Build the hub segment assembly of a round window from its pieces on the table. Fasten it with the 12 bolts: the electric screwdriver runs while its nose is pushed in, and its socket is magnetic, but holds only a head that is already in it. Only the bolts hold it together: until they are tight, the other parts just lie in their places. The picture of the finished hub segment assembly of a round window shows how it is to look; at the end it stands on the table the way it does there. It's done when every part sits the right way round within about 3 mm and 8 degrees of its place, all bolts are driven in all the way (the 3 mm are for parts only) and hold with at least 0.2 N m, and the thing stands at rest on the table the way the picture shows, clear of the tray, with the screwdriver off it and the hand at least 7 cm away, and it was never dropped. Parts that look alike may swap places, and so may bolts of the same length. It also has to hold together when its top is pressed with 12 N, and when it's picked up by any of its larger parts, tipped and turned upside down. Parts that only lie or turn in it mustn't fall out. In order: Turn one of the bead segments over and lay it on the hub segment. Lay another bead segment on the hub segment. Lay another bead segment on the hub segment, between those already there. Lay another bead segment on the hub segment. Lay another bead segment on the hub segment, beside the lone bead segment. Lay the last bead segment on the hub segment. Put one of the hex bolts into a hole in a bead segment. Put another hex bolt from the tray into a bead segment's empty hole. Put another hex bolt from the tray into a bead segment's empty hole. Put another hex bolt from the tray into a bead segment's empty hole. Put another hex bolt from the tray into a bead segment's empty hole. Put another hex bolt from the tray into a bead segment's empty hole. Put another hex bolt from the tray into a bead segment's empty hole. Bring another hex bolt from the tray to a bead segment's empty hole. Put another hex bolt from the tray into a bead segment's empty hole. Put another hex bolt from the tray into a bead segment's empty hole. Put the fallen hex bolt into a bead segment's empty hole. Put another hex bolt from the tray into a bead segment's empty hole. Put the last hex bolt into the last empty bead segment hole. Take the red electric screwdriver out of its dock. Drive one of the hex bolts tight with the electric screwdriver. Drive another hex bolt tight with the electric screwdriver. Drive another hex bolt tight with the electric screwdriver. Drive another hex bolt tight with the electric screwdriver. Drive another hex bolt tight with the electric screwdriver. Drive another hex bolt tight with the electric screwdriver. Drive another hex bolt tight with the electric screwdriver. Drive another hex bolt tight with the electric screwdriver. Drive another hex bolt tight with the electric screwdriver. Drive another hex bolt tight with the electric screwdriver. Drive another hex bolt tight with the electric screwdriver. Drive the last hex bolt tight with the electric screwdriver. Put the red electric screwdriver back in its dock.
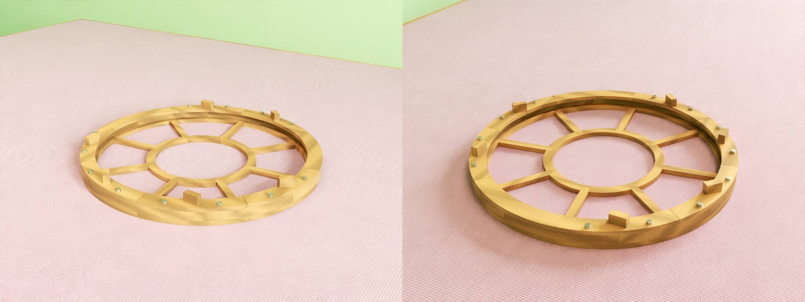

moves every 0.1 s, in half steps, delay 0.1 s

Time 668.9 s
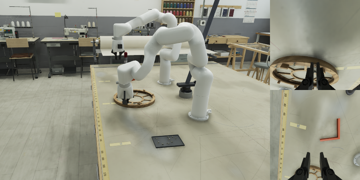C521 R464608726500600500589500545024e568522732 L487652587504593537400504503006e567531560

L500502502
hold
L500502500
L500502500
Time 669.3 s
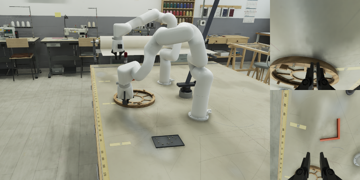C521 R464608726500600500589500545024e568522732 L488653587504593537400504503006e567531560

hold
L500502500
hold
L500502500
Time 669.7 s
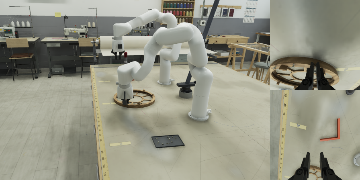C521 R464608726500600500589500545024e568522732 L487653587504593537400504503006e567531560

hold
hold
L500500500
L500502500
